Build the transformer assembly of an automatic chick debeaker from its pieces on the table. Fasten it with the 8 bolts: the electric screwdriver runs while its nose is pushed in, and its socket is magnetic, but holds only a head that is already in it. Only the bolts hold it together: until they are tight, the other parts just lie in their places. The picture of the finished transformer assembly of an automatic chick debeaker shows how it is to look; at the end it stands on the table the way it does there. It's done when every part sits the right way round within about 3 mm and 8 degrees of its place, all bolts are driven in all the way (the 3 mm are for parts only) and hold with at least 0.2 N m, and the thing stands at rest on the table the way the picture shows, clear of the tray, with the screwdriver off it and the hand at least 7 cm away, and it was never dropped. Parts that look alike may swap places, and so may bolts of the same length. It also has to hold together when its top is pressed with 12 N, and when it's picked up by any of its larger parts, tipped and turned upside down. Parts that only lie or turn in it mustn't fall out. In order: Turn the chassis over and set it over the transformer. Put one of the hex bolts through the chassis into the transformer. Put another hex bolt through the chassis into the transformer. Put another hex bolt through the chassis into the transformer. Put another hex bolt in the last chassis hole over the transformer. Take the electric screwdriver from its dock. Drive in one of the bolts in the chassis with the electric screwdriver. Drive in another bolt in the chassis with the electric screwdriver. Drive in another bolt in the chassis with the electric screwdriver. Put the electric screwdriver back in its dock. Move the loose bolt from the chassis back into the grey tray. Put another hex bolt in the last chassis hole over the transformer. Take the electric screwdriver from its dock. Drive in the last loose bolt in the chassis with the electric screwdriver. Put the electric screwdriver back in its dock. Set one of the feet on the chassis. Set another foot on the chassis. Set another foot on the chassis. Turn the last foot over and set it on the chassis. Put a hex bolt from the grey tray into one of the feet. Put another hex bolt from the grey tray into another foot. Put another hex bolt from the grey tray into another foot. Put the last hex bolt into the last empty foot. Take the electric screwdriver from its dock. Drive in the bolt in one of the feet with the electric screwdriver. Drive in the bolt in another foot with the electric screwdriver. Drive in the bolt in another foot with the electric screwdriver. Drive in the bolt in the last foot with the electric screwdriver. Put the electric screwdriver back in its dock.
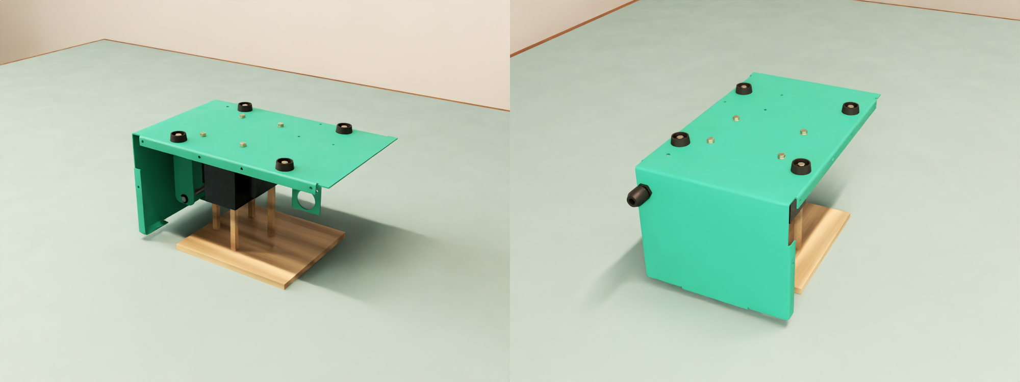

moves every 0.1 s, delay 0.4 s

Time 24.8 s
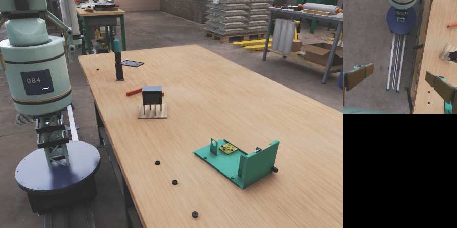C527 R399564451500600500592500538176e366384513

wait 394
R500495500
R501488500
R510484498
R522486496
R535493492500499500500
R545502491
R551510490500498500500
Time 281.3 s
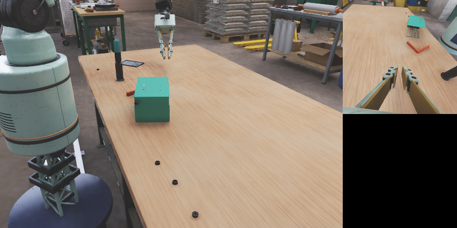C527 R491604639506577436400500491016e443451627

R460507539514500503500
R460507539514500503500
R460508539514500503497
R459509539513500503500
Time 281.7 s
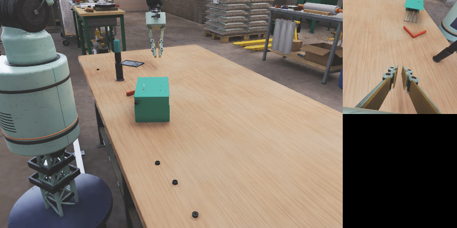C527 R476607656506586449401501490021e432446630

R460510538513500503500
R461513537511500502500
R464517535509500502500
R469521529507500502500
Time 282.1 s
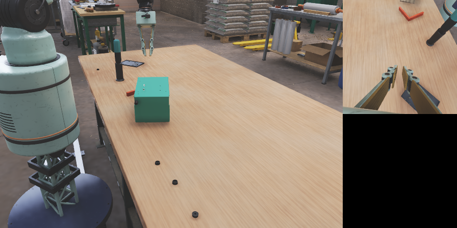C527 R460610672505593465401501489016e423442632

R478523520
R487522512
R495520505
R499513501
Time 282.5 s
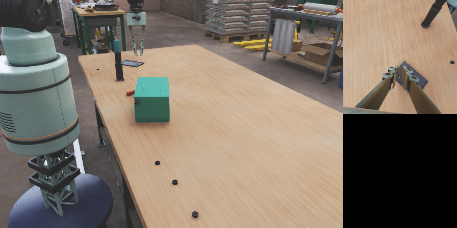C527 R444615687504597476401501488017e414444636

hold
hold
hold
hold
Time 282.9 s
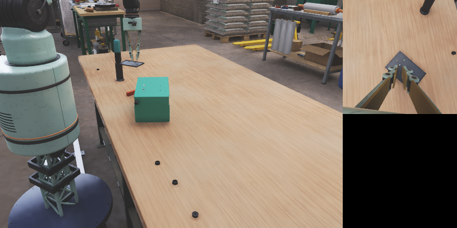C527 R440623692503597478401500488017e413449640

hold
hold
hold
hold
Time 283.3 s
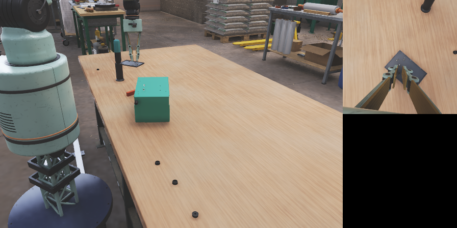C527 R440624692502598479401500488017e414449640

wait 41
R500500500500500500497
R500501500500503501500
R499502499499507501494
R499503499498510501500
R499503500498510501500
R500504500499507501500
R500505500
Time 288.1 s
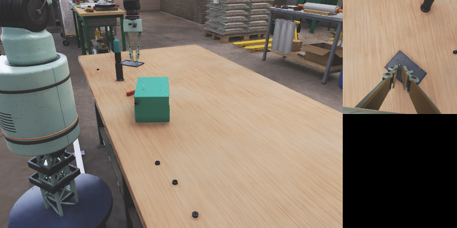C527 R440625692501598479400499491011e415450640

R500505500
R500504500
R500503500
R500502500
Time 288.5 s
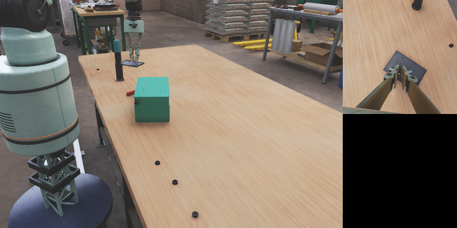C527 R439626691498597477400498502011e416452641

R500503500
R500500500
hold
hold
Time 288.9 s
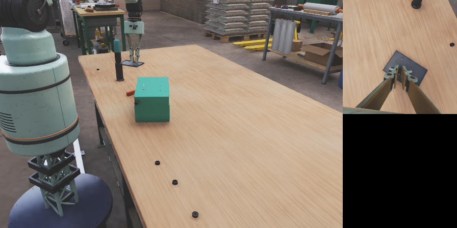C527 R439627691497597477400498503011e416454641

hold
hold
hold
hold
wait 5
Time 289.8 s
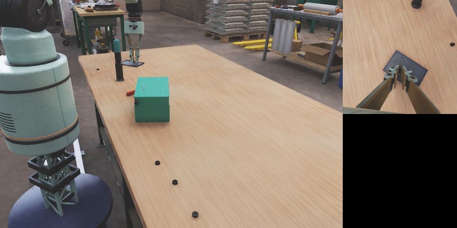C527 R440628691497597477400498503011e416454641

hold
hold
hold
hold
hold
R500500500499500500500
R500500500498500500500
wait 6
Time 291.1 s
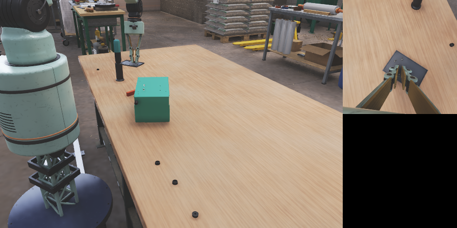C527 R440627691497597475400498503011e416455642

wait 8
R500500500500500500496
hold
hold
hold
hold
hold
hold
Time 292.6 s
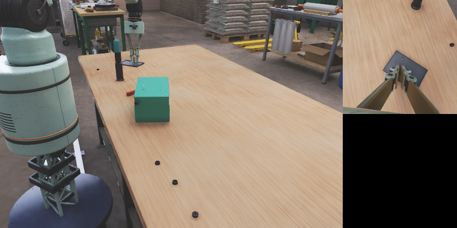C527 R440627691497597475400498503006e416454642

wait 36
R500498500
R500492499
R501484495
R504477485499501500500
R508475474498502500500
R512477462495503500500
R514481453492505501500
R515485448489506501500
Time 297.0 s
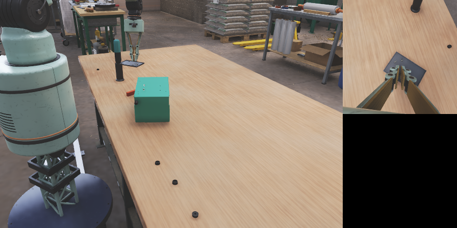C527 R440622689498597475400498503006e416449639

R516487448487507501500
R515490447486508502500
R516491447485508503500
R516491446485508503500
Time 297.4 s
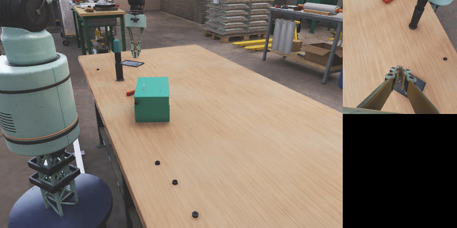C527 R445614674496595470400498508006e419442633

R516492447485508502500
R515492446486508503500
R515492446486508503500
R516492446486508504500
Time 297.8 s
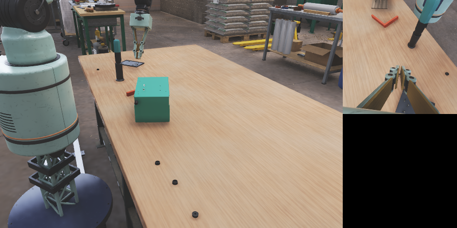C527 R451610652489589455402498520006e427439628

R516492447486508504500
R516492446486507505500
R515491446486507505500
R516491447486507505500
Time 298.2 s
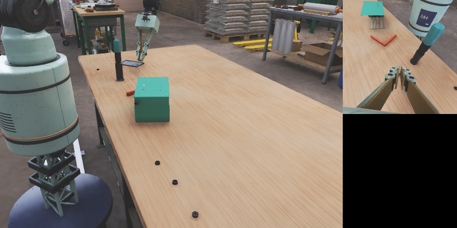C527 R457606630480580443405498531006e438440622

R516491447486508505500
R515492446487508506500
R515492446487507506500
R516491447487507507500
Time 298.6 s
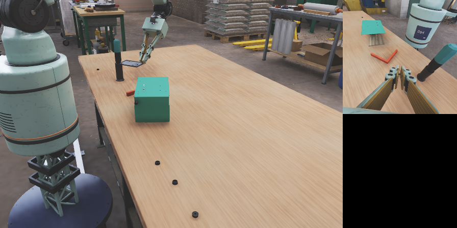C527 R465602605466566433410498544006e455445614

R516492447488507507500
R516492446488507507500
R515491446488507507500
R516492447488507508500
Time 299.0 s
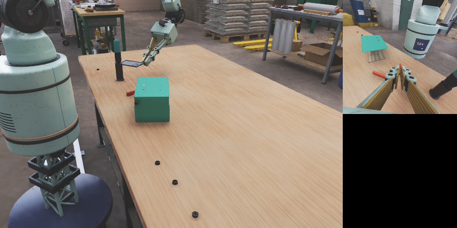C527 R470598586455554429415499553006e466449607

R516492447489507508500
R516491447489506509500
R515491447489506509500
R515492447489506509500
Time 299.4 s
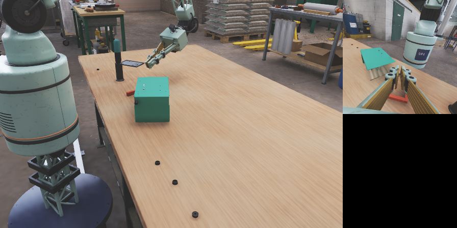C527 R477595564442538428422499563006e482455595

R516493446490506509500
R516494447491506510500
R516496447491506509500
R515499448493504508500
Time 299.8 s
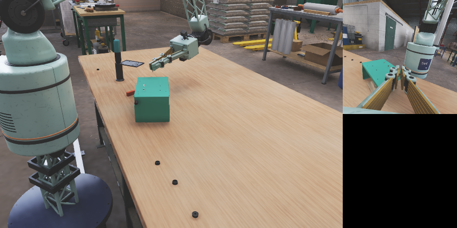C527 R483591542430522432430499571006e497464579

R514504451495503506500
R511511461496501504500
R508517473
R504518487
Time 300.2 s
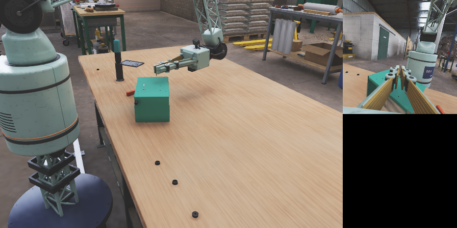C527 R490588521421506439439500579006e511474559

R501514495
R501508499
hold
R500501500500499500500
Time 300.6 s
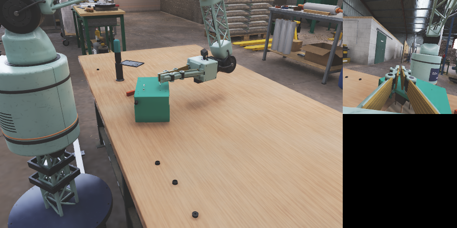C527 R494593506419499442442500581006e519483545

hold
hold
hold
hold
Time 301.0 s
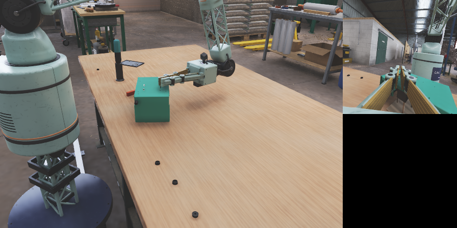C527 R494596505420499440440501580006e520487545

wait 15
R500501500
R499503500500499500500
R498504500
R498503501
R500502500500500499500
hold
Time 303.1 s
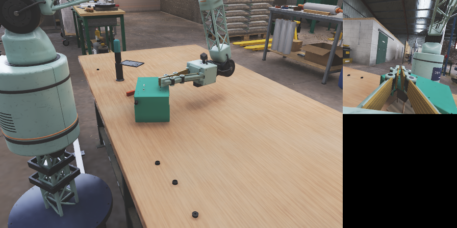C527 R494596506420499440440501580006e520487546

hold
hold
hold
hold
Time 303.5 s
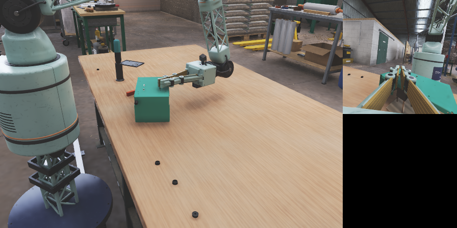C527 R494597506421499439439501579006e520488546

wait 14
R500500499500501501500
hold
hold
hold
hold
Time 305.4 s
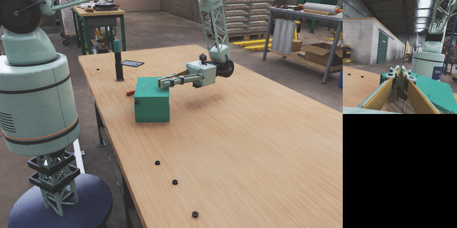C527 R494597506421499439439501579006e520488546

hold
hold
hold
hold
hold
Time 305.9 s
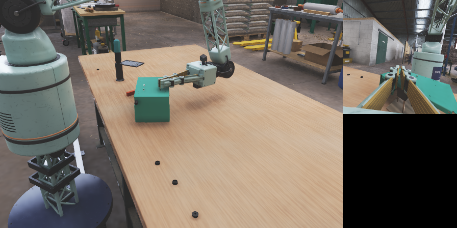C527 R494597505420499440440501580006e520488545

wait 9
R500501500
hold
R500502500
R500502500
R500502500
R500502500
R500502500
R500503500501500500500
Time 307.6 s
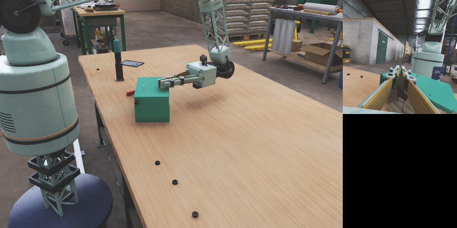C527 R494598505420499440440501580006e520489545

hold
R500501500
R500501500
hold
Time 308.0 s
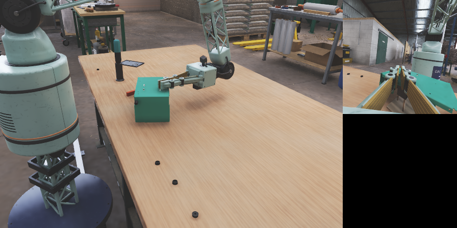C527 R494599505420499440440500580006e520490545

R500500500
hold
hold
hold
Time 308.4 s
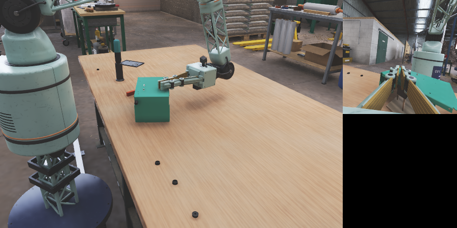C527 R494599505420499440440500580006e520490546

hold
hold
hold
hold
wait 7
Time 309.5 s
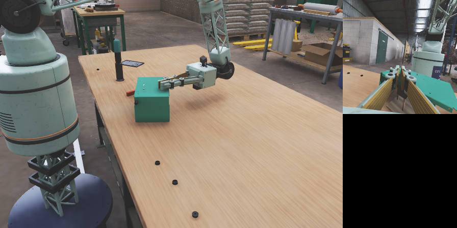C527 R494599505420499440440500580006e520490546

hold
R500500500500500500503
hold
hold
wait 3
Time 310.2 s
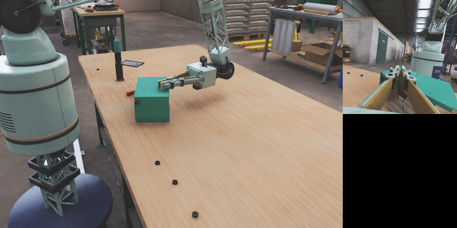C527 R494599505420499440440500580008e520490546

R500500500500500500504
hold
hold
hold
hold
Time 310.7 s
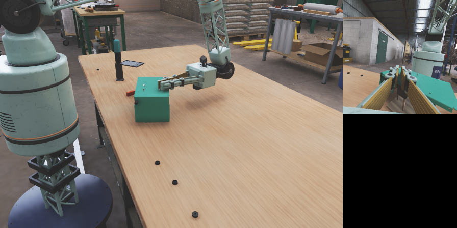C527 R494599505420499440440500580012e520490546

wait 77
R500496500
R500489500
R500478500
R500467499
R500458499
R501453499
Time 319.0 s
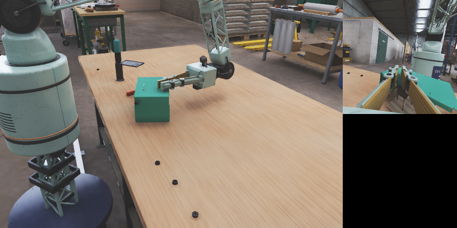C527 R494599505420499440440500580012e520489546

R501451500
R501450501
R500452501
R499456501
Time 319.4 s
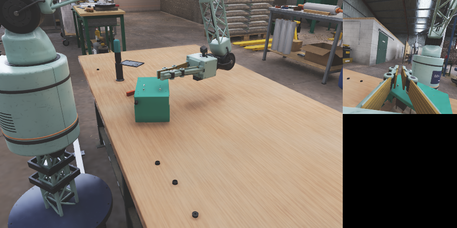C527 R493586505420500440440500580012e517477545

R500464500
R501474500
R501485500
hold
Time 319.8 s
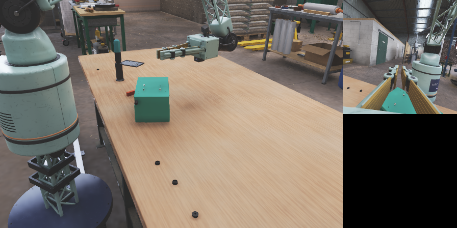C527 R494566505420501440440500580012e510459543

hold
hold
hold
R500501500
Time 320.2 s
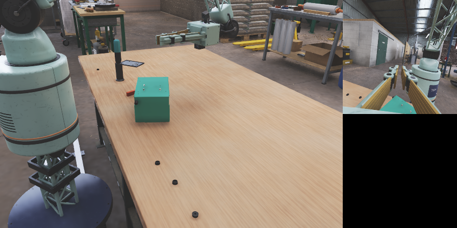C527 R494554505420501440440500580012e505450542

R500505500
R500512500e500512500
R500519500e499520500
R500525500e498527500
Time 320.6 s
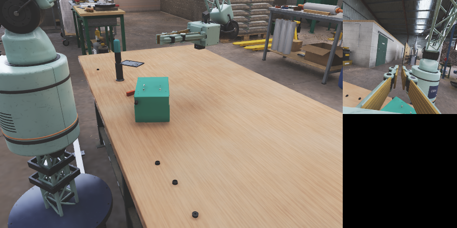C527 R494554505420499440440500580012e506451542

R500528500e499529500
R500532500e499533500
R500535500e498536499
R500535500e496538499
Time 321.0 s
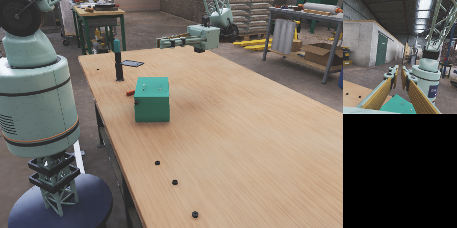C527 R494559505420499440440500580012e506456542

R500534500e494537498
R500531500e491535498
R500528500e490531497
R500523500e489527497
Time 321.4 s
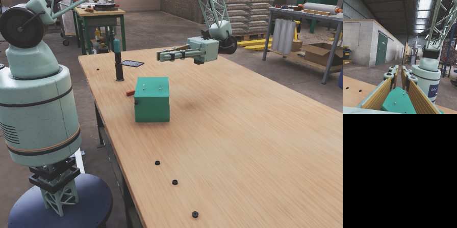C527 R494574505420499440440500580012e508472542

R500516500e488521497
R500508500e489513497
Re490507498
hold
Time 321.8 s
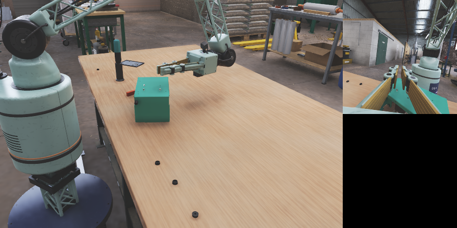C527 R494587505420499440440500580012e509484542

hold
R500500500
hold
hold
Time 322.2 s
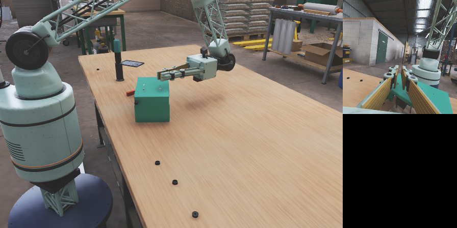C527 R494590505420499440440500580012e507486542

hold
hold
hold
hold
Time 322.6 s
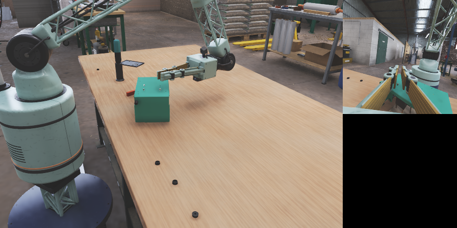C527 R494590505420499440440500580012e506487542

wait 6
R500497500
R500490501
R498484506500499499500
R494482517500497496500
R490485530500495493500
R488492541501494489500
R487498544501495485500
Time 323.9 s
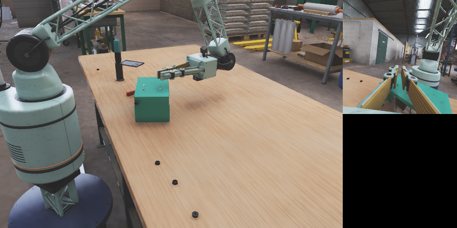C527 R494588505420499440440500580012e505485542

R487502541501498482500
R488504536502502481500
R489506535503504480500
R489507535504506480500
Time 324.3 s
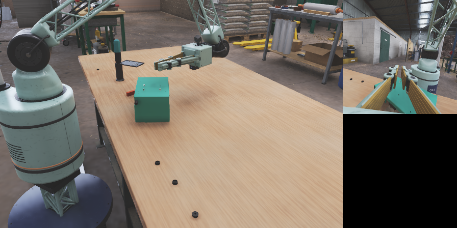C527 R490582516424507435435505576012e496475551

R489507536504506480500
R489507536504507481504
R488507537504508481500
R489508537505510481500
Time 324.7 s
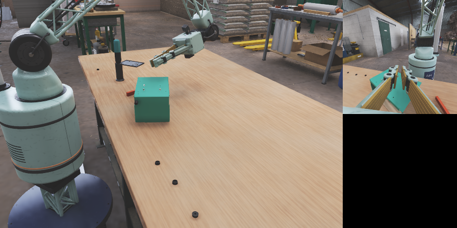C527 R485584532430526433437521575012e484464560

R489508537505511482497
R489508537505511483500
R489508539505512483500
R488507539505513484500
